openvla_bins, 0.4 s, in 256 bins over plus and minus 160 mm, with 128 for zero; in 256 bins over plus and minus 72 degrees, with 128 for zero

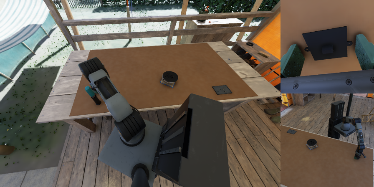R -392 -53 904, 0 56 83, 36 -77 53, 94. Base. Head -68 56. Camera 736, 0 -56 -83

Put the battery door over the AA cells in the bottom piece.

128 128 129 128 128 128 146 128 128 128 128 128
